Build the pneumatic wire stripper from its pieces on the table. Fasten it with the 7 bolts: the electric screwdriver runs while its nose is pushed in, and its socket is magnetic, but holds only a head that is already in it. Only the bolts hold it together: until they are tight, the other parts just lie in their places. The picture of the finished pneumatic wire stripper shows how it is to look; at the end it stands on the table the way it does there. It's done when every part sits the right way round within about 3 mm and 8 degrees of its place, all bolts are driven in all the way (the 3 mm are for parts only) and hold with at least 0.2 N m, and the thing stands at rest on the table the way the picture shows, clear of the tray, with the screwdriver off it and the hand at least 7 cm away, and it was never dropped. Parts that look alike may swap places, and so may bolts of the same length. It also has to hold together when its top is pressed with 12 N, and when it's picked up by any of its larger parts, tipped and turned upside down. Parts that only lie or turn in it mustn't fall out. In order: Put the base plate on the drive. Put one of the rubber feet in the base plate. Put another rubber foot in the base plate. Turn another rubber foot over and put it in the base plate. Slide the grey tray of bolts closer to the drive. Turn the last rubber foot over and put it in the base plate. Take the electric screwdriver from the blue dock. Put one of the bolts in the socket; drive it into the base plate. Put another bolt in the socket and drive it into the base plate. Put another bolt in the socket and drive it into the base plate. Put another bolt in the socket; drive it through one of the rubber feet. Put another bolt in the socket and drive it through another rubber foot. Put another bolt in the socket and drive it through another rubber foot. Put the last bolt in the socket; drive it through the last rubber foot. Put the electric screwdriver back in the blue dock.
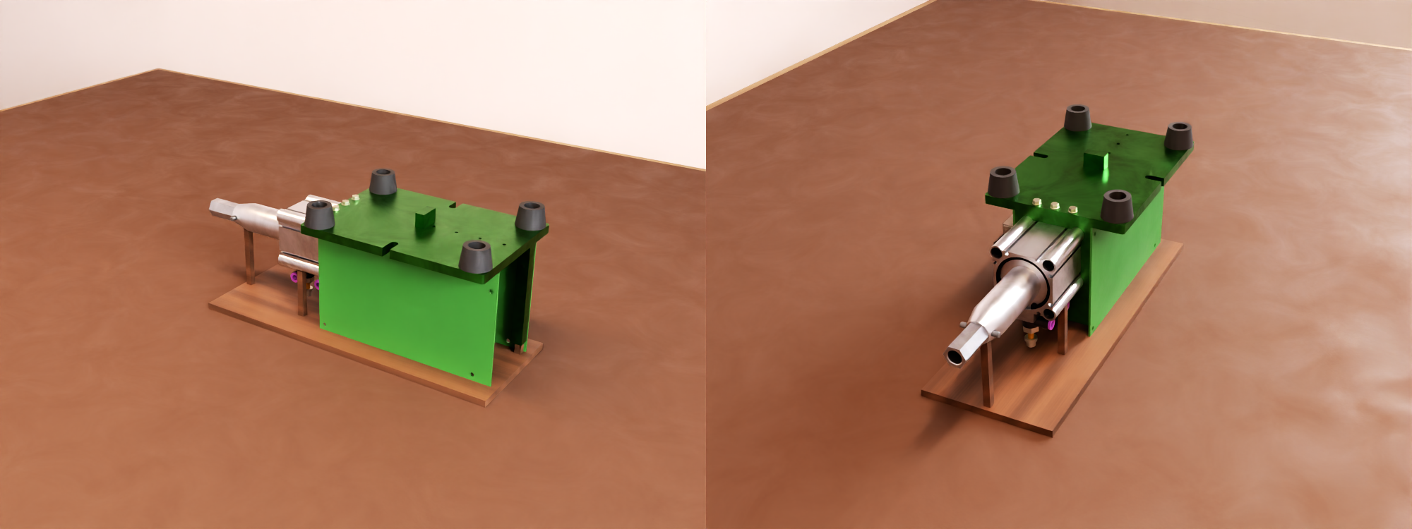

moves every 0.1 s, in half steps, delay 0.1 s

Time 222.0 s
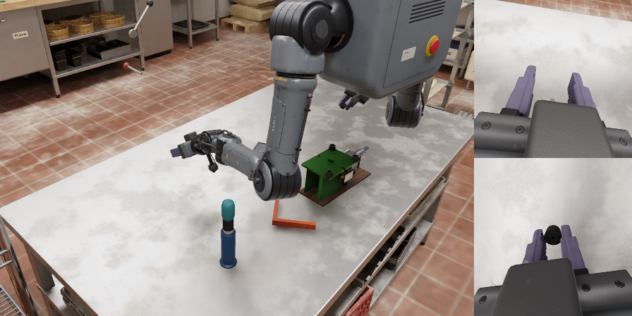C532 R617687657468580550588545486023e634641546 L454688564441552562573501569046e527639452

R399484507532468487500
R399486507534468488500
R399488507534468486500 L500498502500500500496
R401490501532468483500 L497492514
R402490496530466483500 L495482530
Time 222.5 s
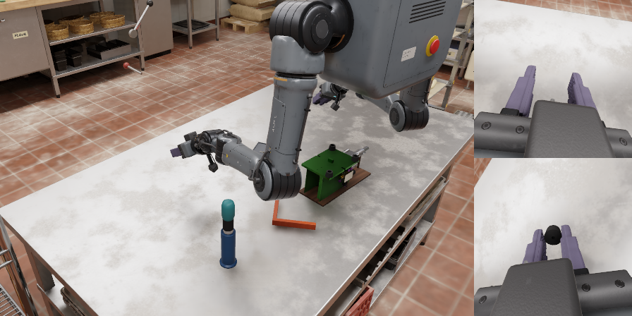C532 R588683659460568561592530527023e637640541 L454688565441552562573501569046e527639452

R403490484526462483500 L501470546496506498506
R402490471520458482500 L514464558493514493500
R408488458512452481500 L549470552487534487500
R413486444506446485500 L585482537484552480500
R424488425499438490500 L602490523484560480500
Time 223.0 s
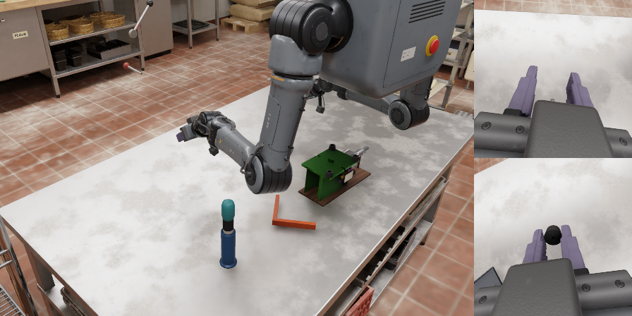C532 R562680652446564555575507565023e638640545 L461680578457560567584500554042e523639458

R435488411492434495500 L609492520490564481500
R448488404488434501500 L611492516500566482500
R457490399485434508500 L612494510506566481500
R465492392484432516500 L610494502512566481500
R472490390486434523500e515486564 L609490500522566482500
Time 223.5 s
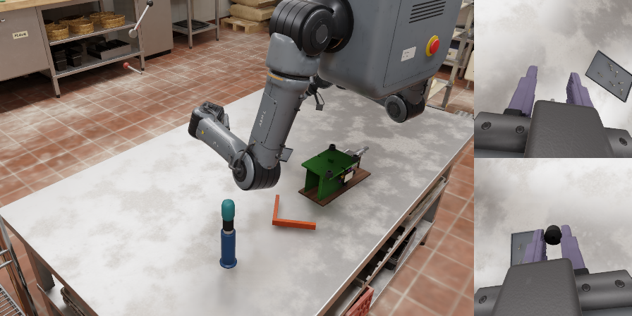C532 R545677626425565510524513596023e639639556 L492678582511565575599486497042e516638460

R477490395487436529500e533480570 L605492495530562483500
R484490402490440537500e533476570 L598494490536558482500
R492490409491446545500e525474563 L588494487542552480500
R499490415490450551500e513472564 L578492484546548481500e463486524
R510490429492458555500e499470566 L565490479550542481500e445480524
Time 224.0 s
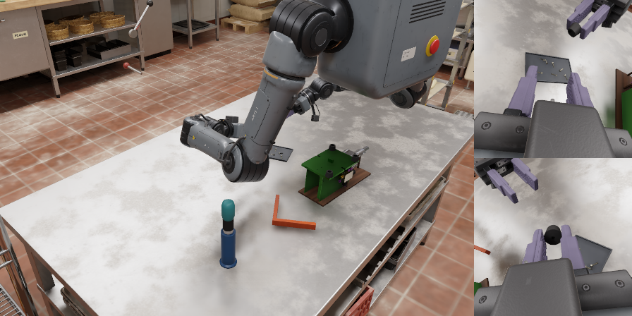C532 R540675599416537459463517591023e645634573 L519676580560534572580484442042e509636465

R514490445492466555500e481470566 L547490479550532481500e446476534
R507494456493476546500e468474555 L538494488542520484500e461480540
R495496467497486532500 L534496502529512489500
R486498476498494516500e476494516 L529498509515506496500e491492527
R484500482 L523498513504502498500
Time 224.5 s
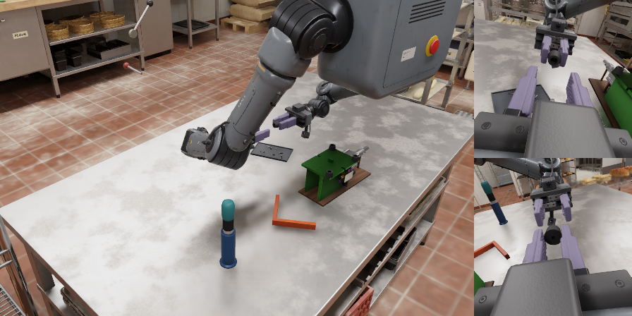C532 R540673586421500438438500579023e640628588 L531674577578500563563500422042e498632475

R491500491 L512500505
R496500498
L500500500
hold
hold
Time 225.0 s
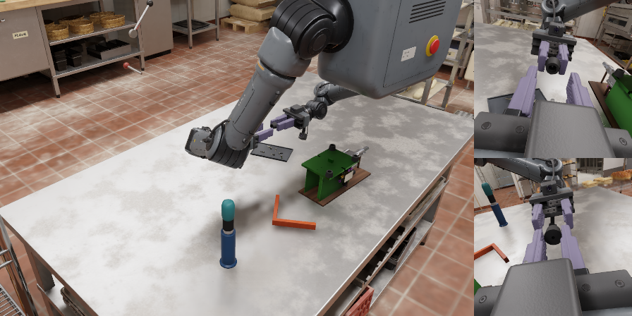C532 R538673584421500438438500579023e639628588 L533673578578499563563500422042e499631476

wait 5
L504500502
L509500507
R500500500 L513500511
L513500511
L513498511
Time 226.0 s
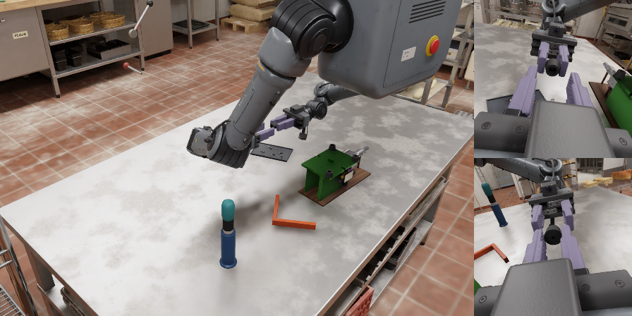C532 R538673584421500438438500579023e639628588 L535674579578499563563500422042e499632477

L513498511
L513498511
L513500511
L509500509
hold
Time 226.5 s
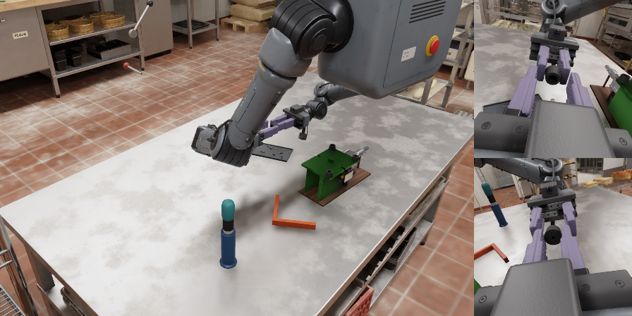C532 R538673584421500438438500579023e639628588 L538673583578499563563500422042e501632479

hold
L500500500500500500460
L500500500500500500460
L500500500500500500460
hold
L500500500500500500460
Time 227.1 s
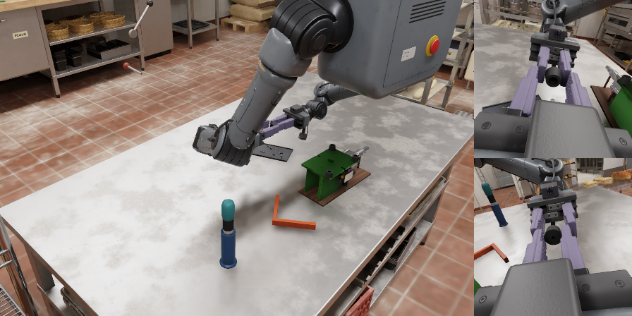C532 R538673584421500438438500579023e639628588 L539673583578499563563500422032e501632479

hold
hold
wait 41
R500500498500500500523
hold
hold
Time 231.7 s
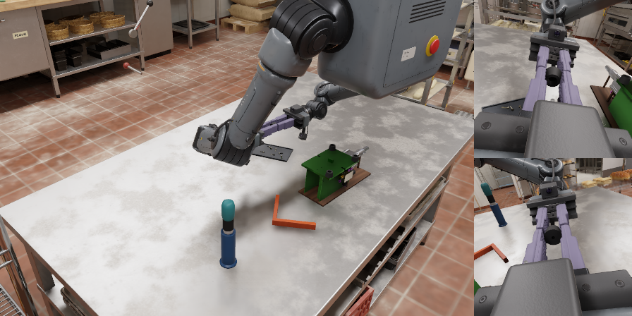C532 R538673584421500439439500579023e639628587 L539673583578499562562500422021e501632479

hold
hold
hold
R502500502 L500500498
R511500509e508490515 L489500491
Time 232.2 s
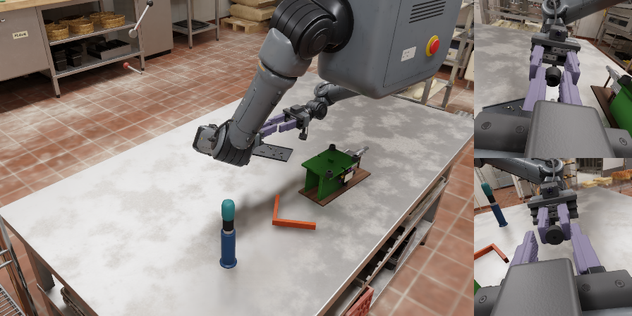C532 R538673584421500439439500579046e639628587 L539673583578499563563500422021e501632479

R522500520500500498500 L476500479
R525502533501504486500 L465500470
R518504542503512472500 L459502465498500500500
R507508547504522458500e564502481 L453502469490496503500
R496510554506530446500 L450504479477490508500
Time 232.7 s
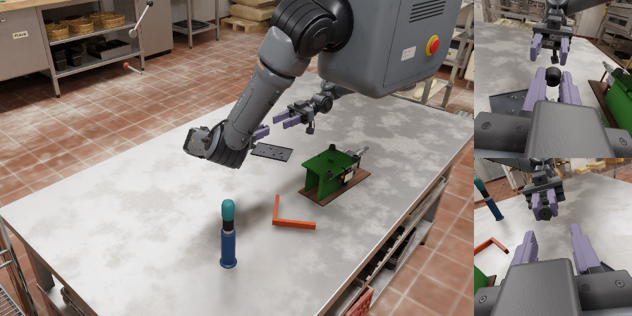C532 R543674592418513444444508583046e646626589 L530673576578501563563499422021e498631475

R493508564506540444500 L450508499460482514500
R496506576508548449500 L446510516450470519500
R507508587507554456500 L437510521448460519500
R514508596508558461500 L428508518450452517500
R517510600510560467500 L414508513456446517500
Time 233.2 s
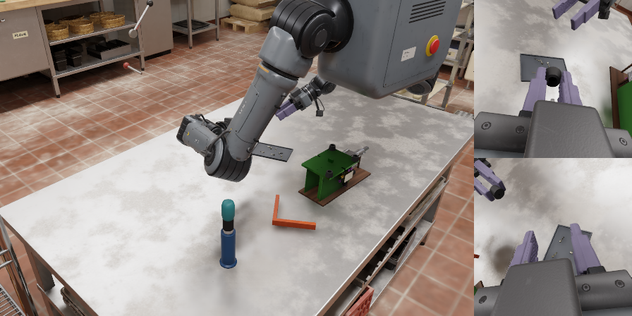C532 R543676612418555482491520598046e658626583 L514676578556539573582482446021e499632461

R521512605511564475500 L404508510462444518500
R529512606514566483500 L397510505470440517500
R537510607517566490500 L391512500478436518500
R539512601518566498500 L390512494486432517500
R540512597520564504500 L387510488494432517500
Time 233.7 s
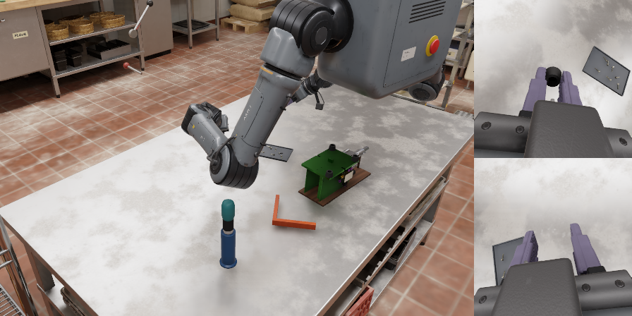C532 R551678641435567535552506585046e661629576 L486679580505566575599487505021e502633455

R538512580521554508500 L387508484502434518500
R533508564521544510500 L393508484508436521500
R525506545515532508500 L411510482512444519500
R517506528512520505500 L431510483514454518500
R506504515 L451506489510468515500
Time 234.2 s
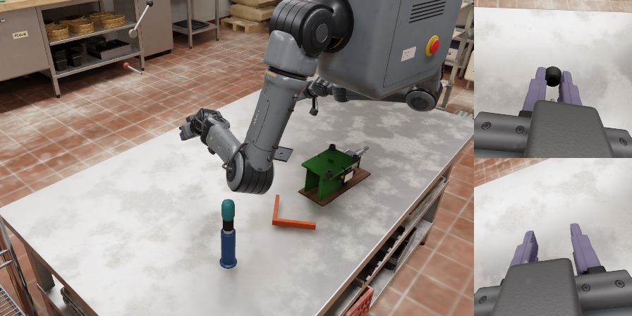C532 R561680659452555569582500557046e657634566 L458680576453559566581499559021e512636454

L470504495507480511500e507504513
R500500502502500500500 L486502499505490507500
hold
hold
hold
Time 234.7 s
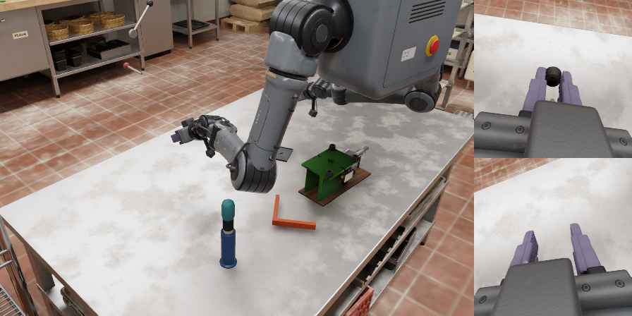C532 R561681660453553571584500555046e656634566 L452681575441552562572500569021e514637456

hold
R498498500
R498492498 L500494500
R500482500e500482500 L500482500e500482500
R502470500e498464500 L500470500e500464500
R500460502e498454500 L500460500e500454502
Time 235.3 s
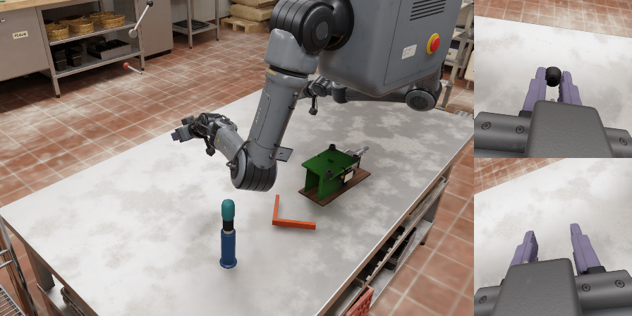C532 R561677660453553571584500555046e656633566 L452678575441552562573501569021e514636456

R500454500e498450500 L500452500e500450500
R500444500e500442500 L500444500e500442500
R500436500e498432500 L500438500e502432502
R500432500e496422500 L500432500e502422502
R500432500e492414497 L498430500e504412504
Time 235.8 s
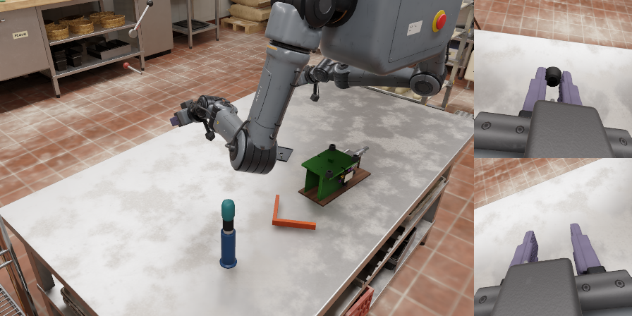C532 R561660660453553571584500555046e657617566 L452661575441552562572501569021e513620455

R500432500e489406493 L498432500e507404507
R500434500e485400490 L500434500e511396509
R500440500e483396490 L502440500e513392511
R500448500e479396488 L500448500e515392512
R502456500e477400486 L500456500e517394514
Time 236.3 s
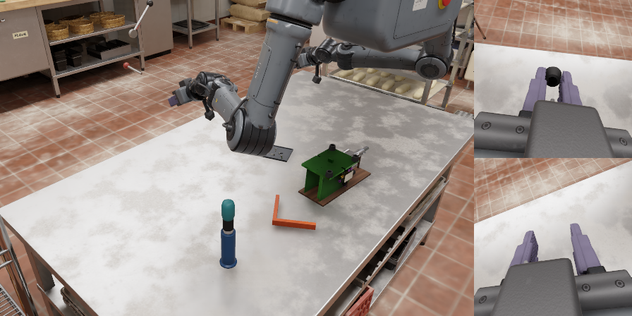C532 R561644660453553571584500555046e658606567 L452645575441552562572501569021e512610455

R500466500e478408484 L500466500e519404514
R500478500e477422486 L500478500e519416514
Re479438486 Le517434512
Re483456488 Le513452509
R500500498
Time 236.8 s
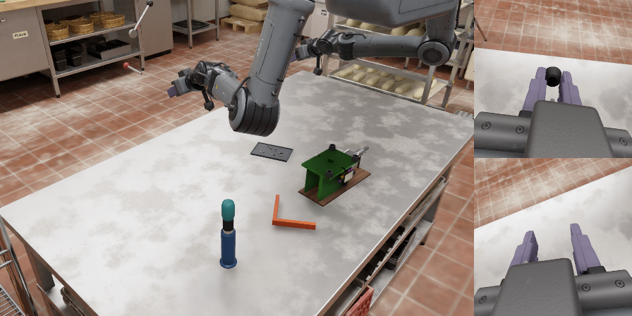C532 R561638660453553571584500555046e657595566 L452638575441552562573501569021e513598456

hold
hold
L500496500
hold
hold
